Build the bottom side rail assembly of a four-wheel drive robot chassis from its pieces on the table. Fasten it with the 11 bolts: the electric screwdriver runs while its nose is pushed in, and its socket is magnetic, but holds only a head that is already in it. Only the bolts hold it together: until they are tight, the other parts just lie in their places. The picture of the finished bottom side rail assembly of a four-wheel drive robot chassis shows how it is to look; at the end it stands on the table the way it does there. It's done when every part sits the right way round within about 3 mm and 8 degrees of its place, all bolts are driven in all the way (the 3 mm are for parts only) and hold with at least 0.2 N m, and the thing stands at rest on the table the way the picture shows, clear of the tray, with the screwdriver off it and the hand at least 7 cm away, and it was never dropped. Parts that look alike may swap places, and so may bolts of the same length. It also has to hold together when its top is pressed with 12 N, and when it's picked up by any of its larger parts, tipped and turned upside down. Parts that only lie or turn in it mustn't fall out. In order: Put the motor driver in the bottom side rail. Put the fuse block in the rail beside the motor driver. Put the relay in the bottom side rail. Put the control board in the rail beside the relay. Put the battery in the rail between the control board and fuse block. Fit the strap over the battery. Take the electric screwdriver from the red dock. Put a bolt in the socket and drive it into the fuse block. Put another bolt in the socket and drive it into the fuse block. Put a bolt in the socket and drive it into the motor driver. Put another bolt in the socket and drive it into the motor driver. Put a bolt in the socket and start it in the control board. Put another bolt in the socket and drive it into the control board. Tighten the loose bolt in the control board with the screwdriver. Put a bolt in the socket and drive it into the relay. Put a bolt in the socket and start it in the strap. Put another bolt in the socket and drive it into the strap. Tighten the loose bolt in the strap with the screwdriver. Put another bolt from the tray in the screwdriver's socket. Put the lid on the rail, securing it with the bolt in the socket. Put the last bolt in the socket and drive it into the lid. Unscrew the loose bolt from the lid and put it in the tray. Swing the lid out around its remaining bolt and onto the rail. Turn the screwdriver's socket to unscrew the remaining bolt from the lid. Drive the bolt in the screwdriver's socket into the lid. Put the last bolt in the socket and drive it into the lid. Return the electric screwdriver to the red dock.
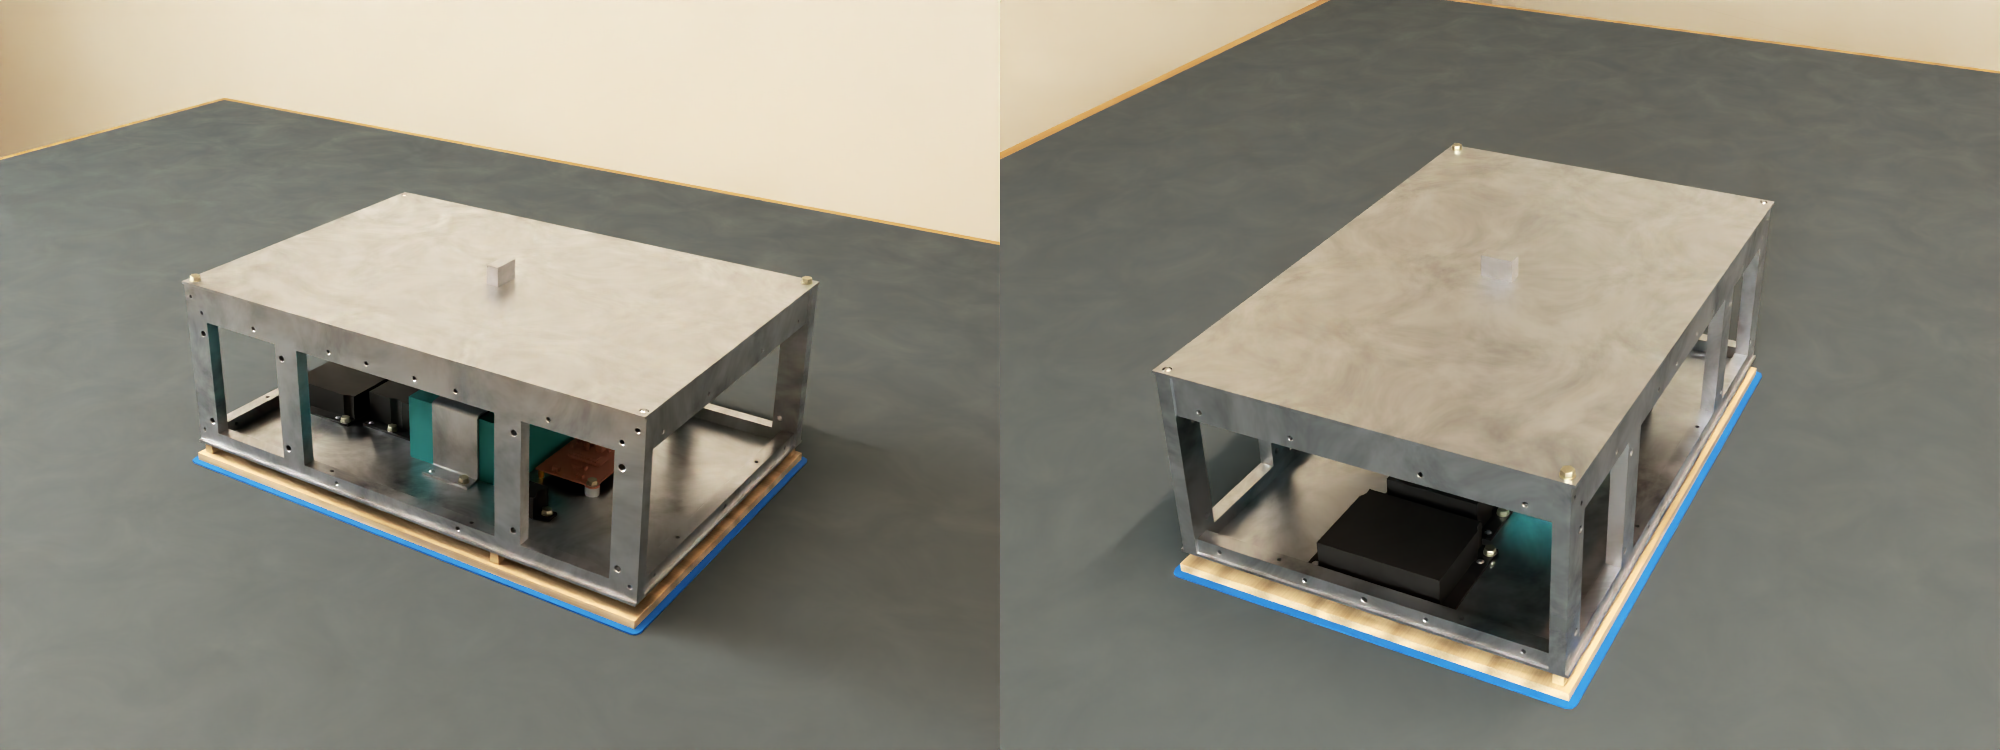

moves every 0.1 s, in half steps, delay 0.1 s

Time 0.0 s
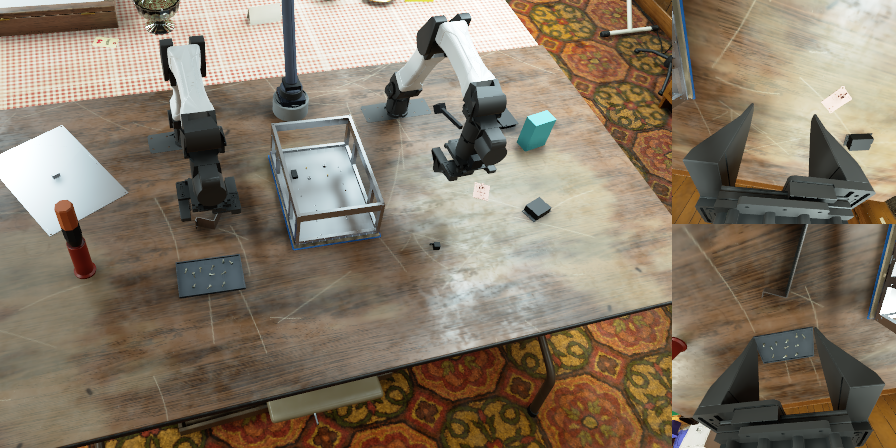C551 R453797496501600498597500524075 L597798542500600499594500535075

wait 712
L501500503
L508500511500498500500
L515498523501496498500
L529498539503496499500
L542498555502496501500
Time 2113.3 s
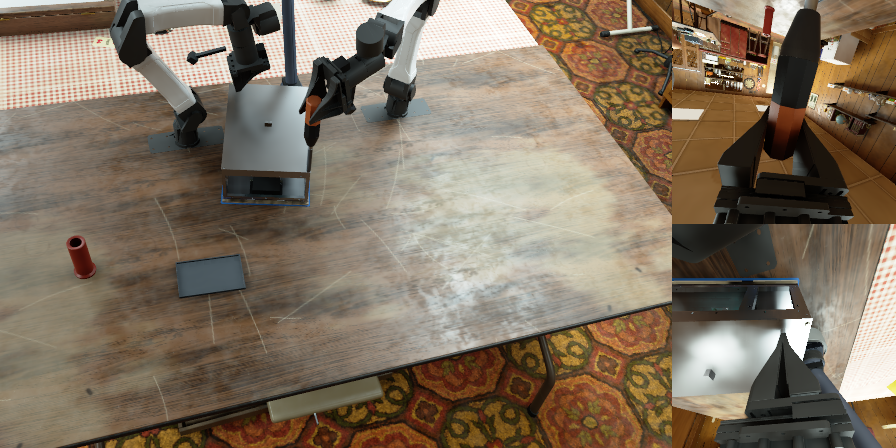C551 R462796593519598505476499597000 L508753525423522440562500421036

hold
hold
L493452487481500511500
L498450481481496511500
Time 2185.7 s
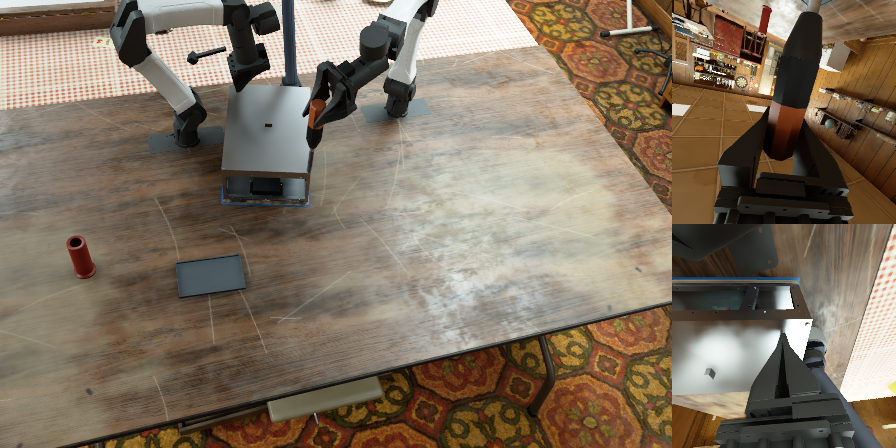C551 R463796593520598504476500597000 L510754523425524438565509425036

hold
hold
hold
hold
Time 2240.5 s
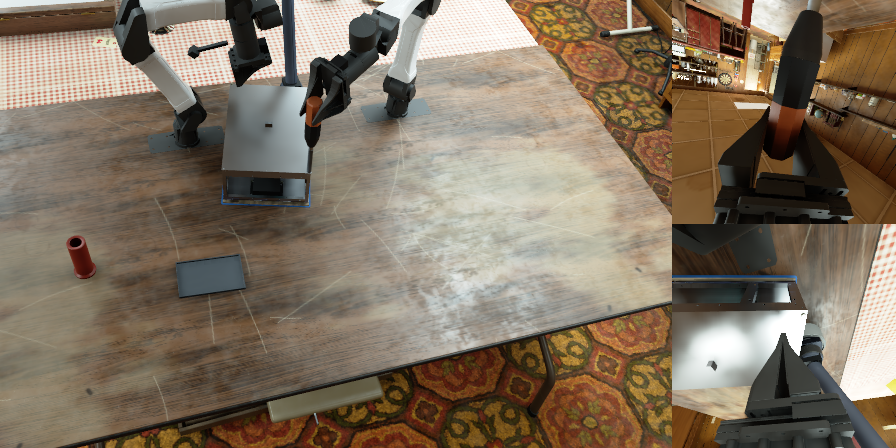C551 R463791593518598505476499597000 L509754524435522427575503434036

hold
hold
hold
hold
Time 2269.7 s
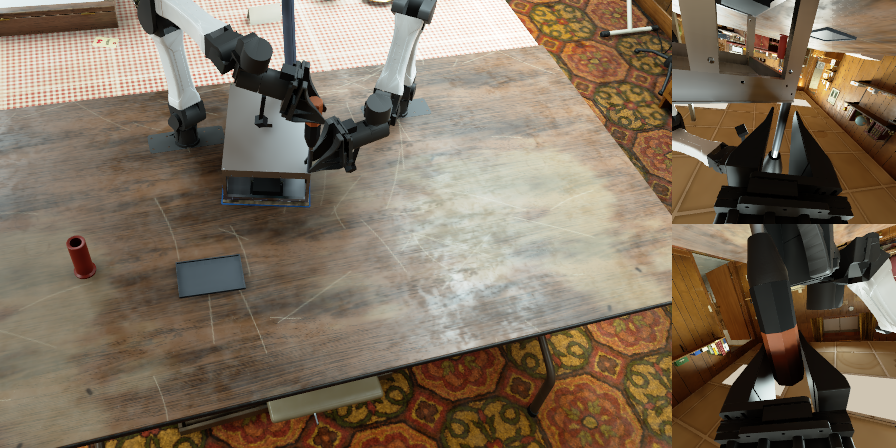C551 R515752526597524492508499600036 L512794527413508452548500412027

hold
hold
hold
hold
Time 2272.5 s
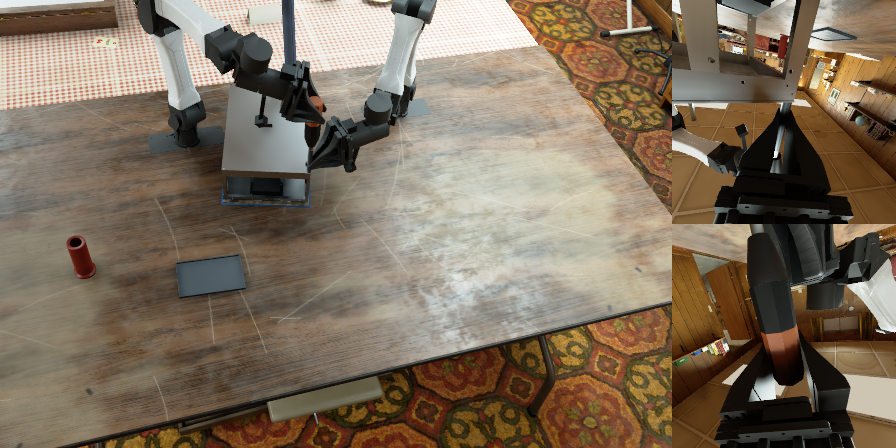C551 R515752526597524492508499600036 L512794527412508452548500412011

hold
hold
hold
hold
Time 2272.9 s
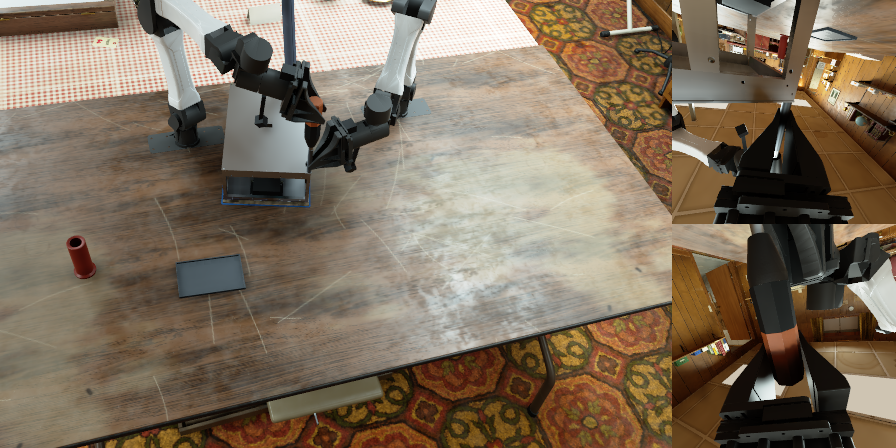C551 R515752526597524492508499600036 L512794527412508452548500412011

hold
hold
hold
hold
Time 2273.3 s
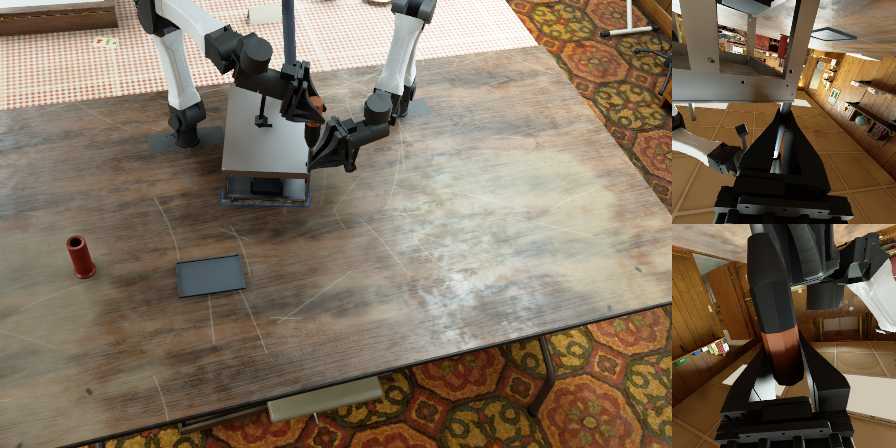C551 R515752526597524492508499600036 L512794527412508452548500412011

hold
hold
hold
hold
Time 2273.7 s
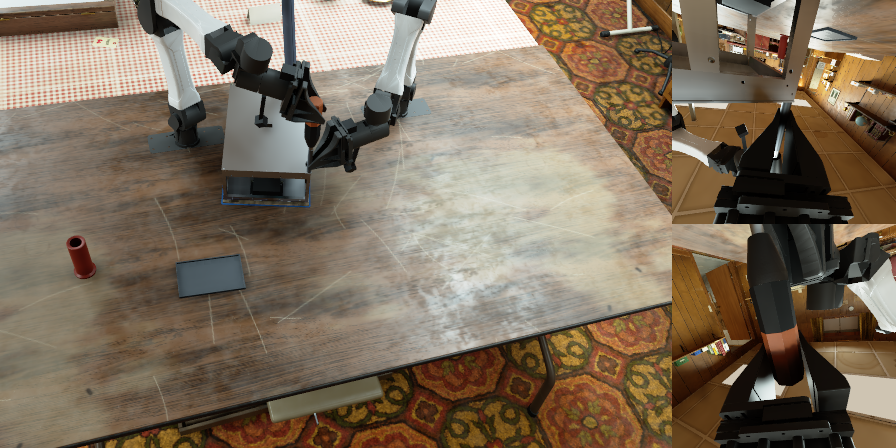C551 R515752526597524492508499600036 L512794527412508452548500412011

hold
hold
hold
hold
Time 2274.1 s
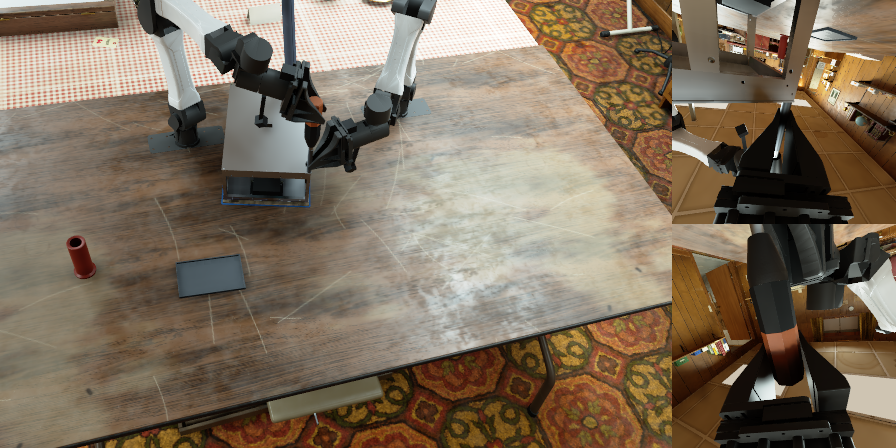C551 R515752526597524492508499600036 L512794527412508452548500412011

hold
hold
hold
hold
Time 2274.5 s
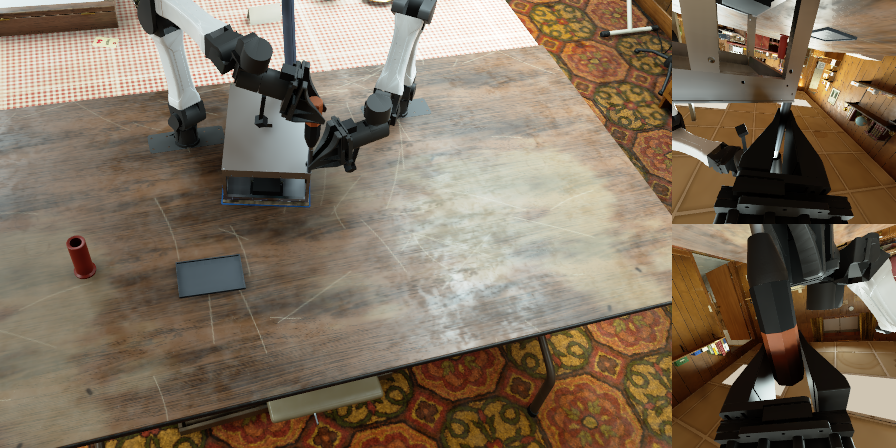C551 R515752526597524492508499600036 L512794527412508452548500412011

hold
hold
hold
hold
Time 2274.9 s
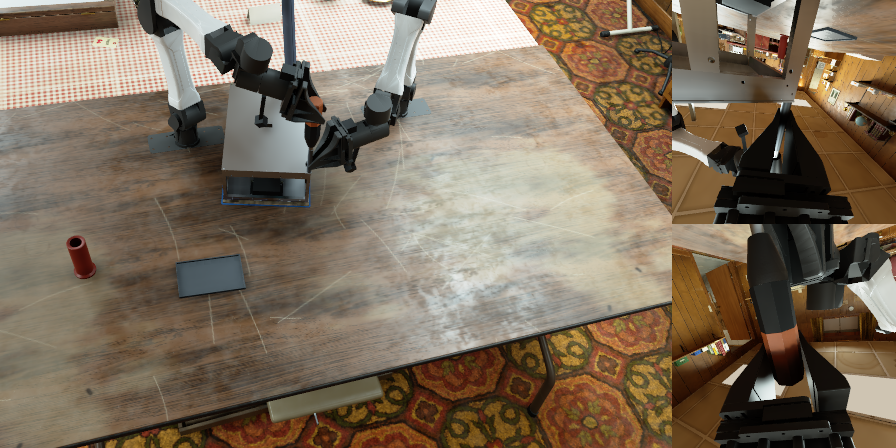C551 R515752526597524492508499600036 L512794527412508452548500412011

hold
hold
hold
hold
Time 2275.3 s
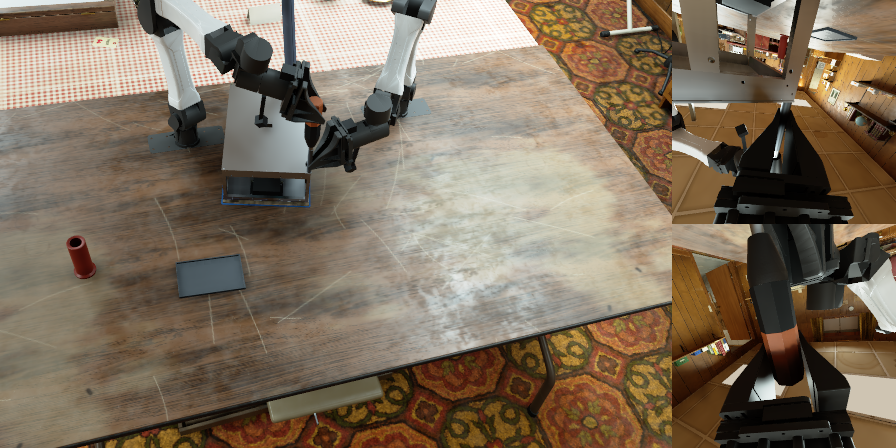C551 R515752526597524492508499600036 L512794527412508452548500412011

hold
hold
hold
hold
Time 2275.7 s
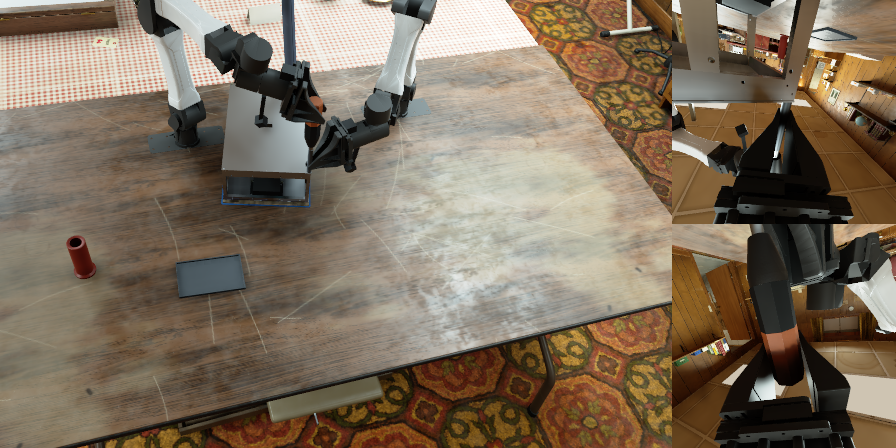C551 R515752526597524492508499600036 L512794527412508452548500412011

hold
hold
hold
hold
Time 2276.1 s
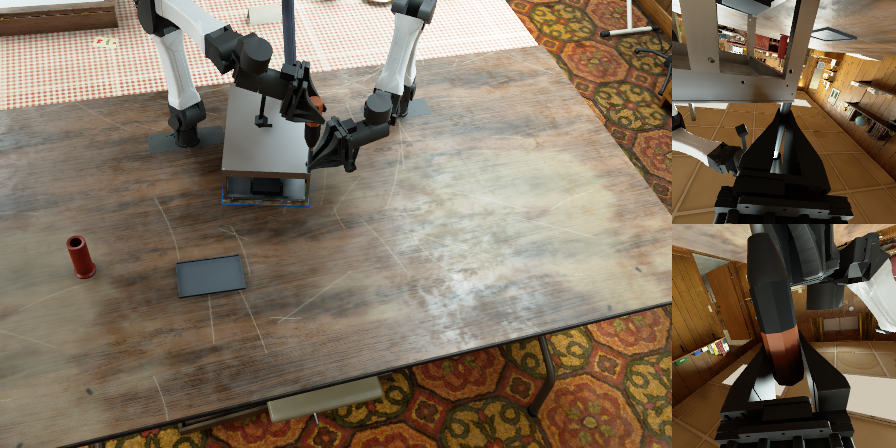C551 R515752526597524492508499600036 L512794527412508452548500412011

hold
hold
R500502500500500500500
R499508502501500503500
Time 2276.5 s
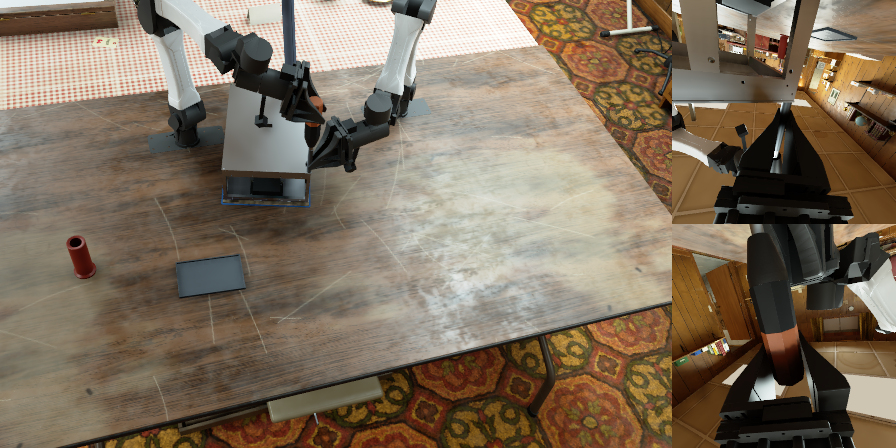C551 R515752526597524492508499600036 L512794527412508452548500412011

R496518504504502504500
R490534506509502509500
R485548508512502515500
R480558512519504521500
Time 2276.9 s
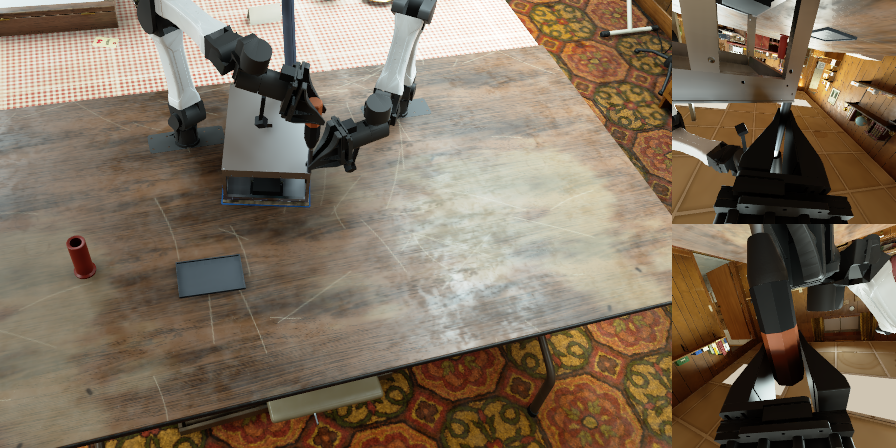C551 R515753526597524491509499600036 L512794527412508452548500412011

R476566517522504522500
R473570518525504526500
R474574520
R474572520524504528500
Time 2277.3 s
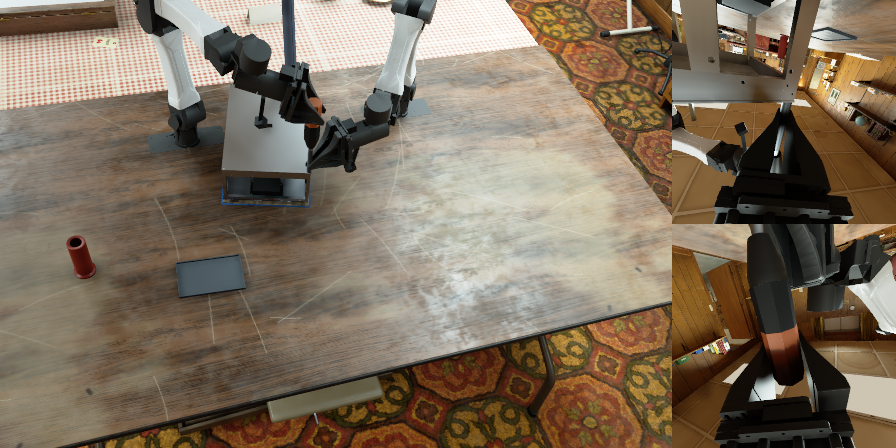C551 R515753526597524491509499600036 L512794527412508452548500412011

hold
hold
hold
hold
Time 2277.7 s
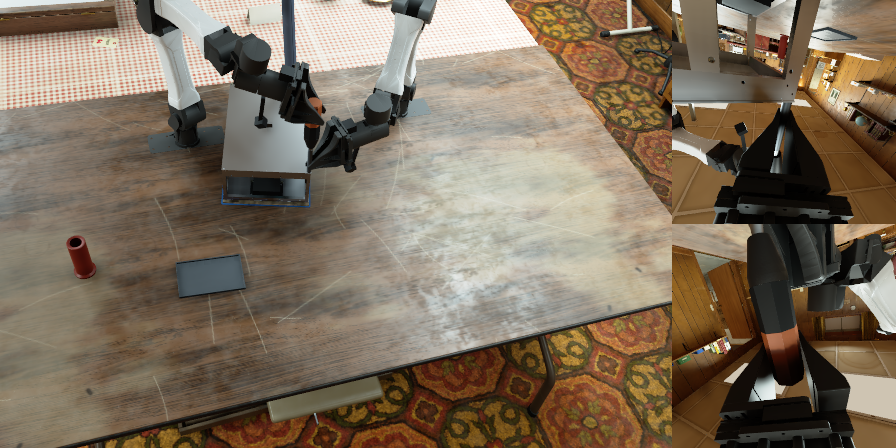C551 R514753526597523491510499600036 L512794527412508452548500412011

hold
hold
hold
hold
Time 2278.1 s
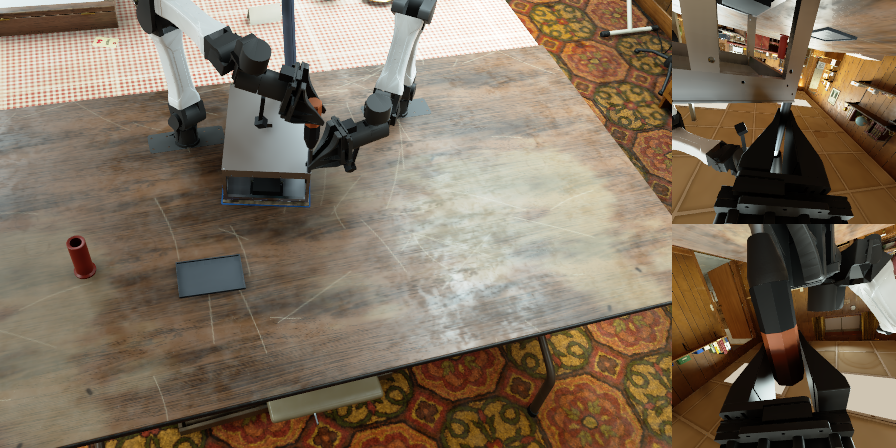C551 R514753526597523491510499600036 L512794527412508452548500412011

hold
hold
hold
hold
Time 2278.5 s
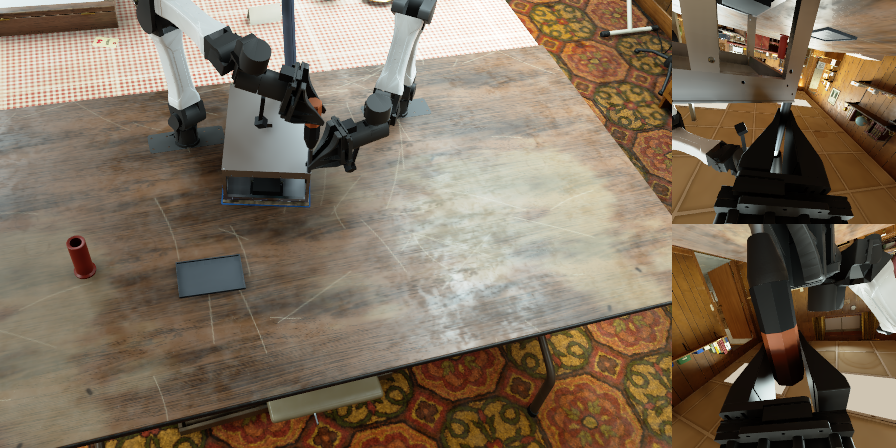C551 R514753526597523491510499600036 L512794527412508452548500412011

hold
hold
hold
hold
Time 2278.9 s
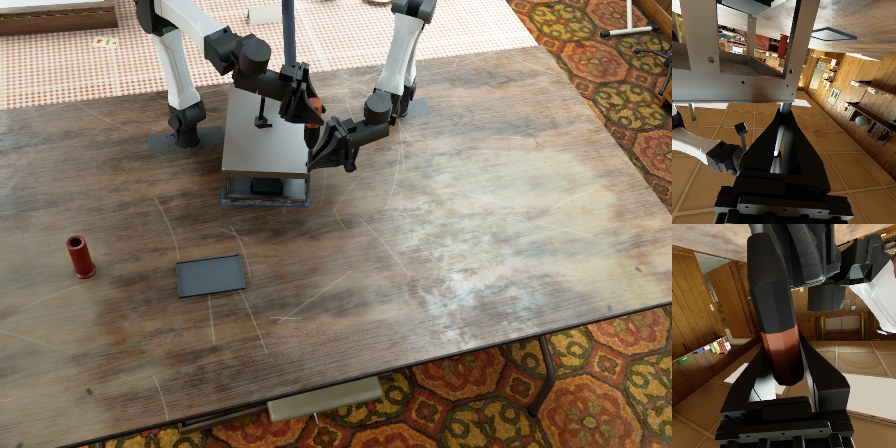C551 R514753526597523491510499600036 L512794527412508452548500412011

R478560516520502523500
R485544512516500517500
R491528509512500513500
R499510506505498507500
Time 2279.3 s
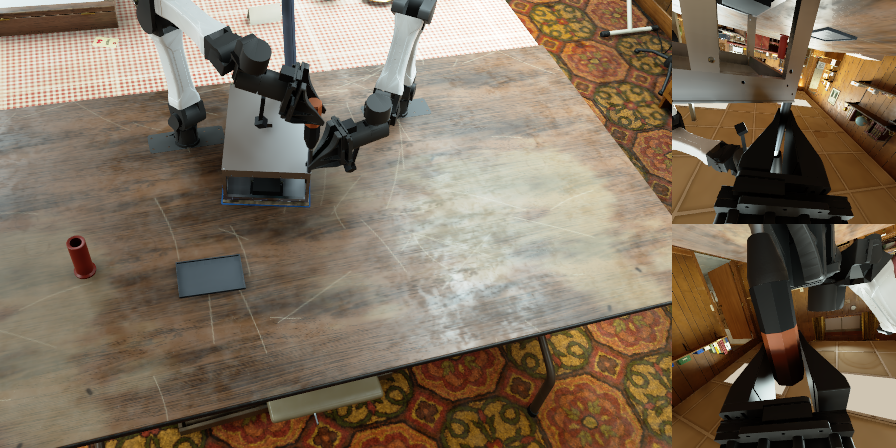C551 R515753526597524491510499600036 L512794527412508452548500412011

R503498504501498503500
R505486503495498497500
R506478501492496494500
R508472497491496491500
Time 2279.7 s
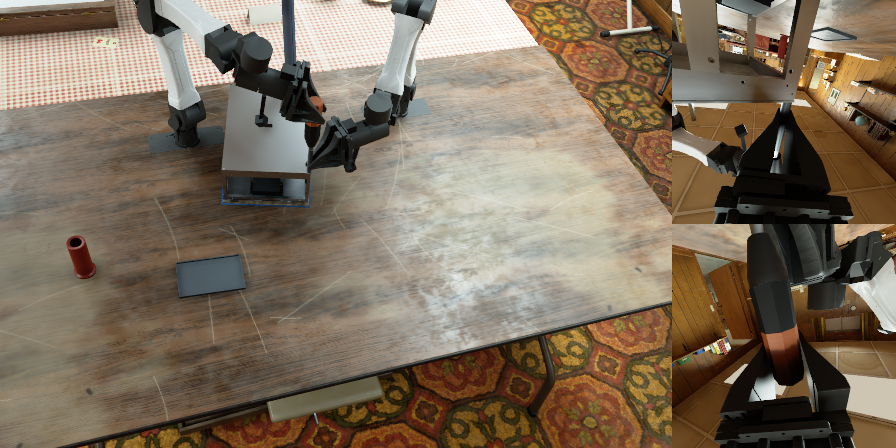C551 R515752526597524491510499600036 L512794527412508452548500412011

R508472497
R508472497489496490500
hold
hold
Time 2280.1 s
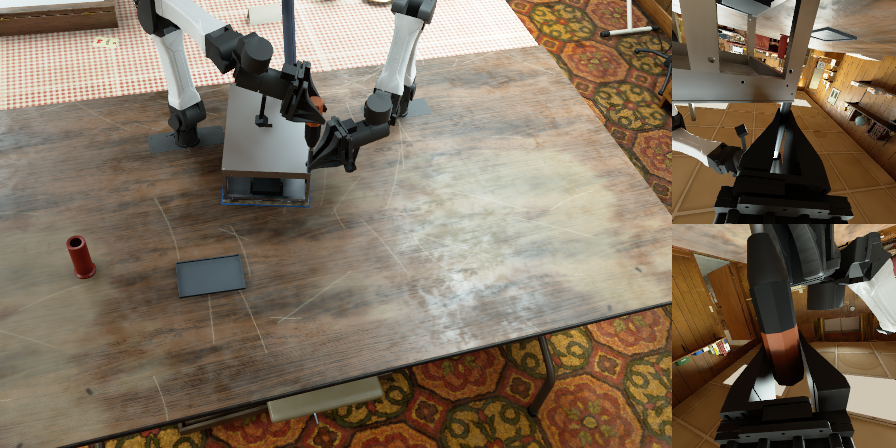C551 R515752526597525491509499600036 L512794527412508452548500412011

hold
hold
hold
hold
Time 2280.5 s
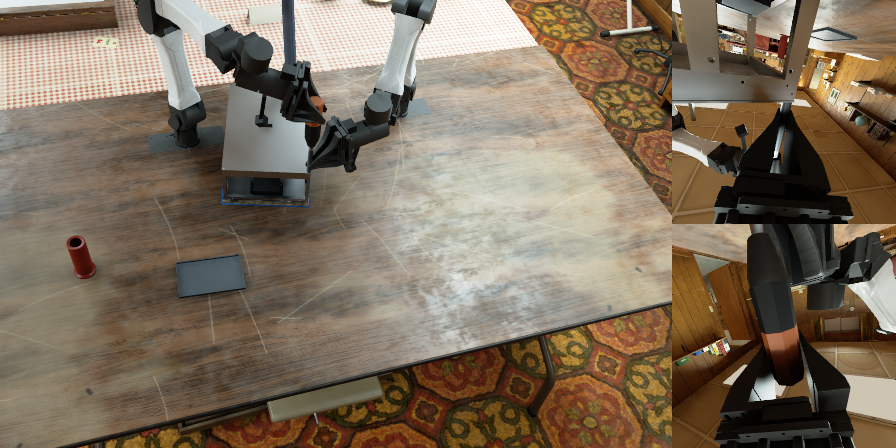C551 R515752526597525491509499600036 L512794527412508452548500412011

hold
hold
hold
hold
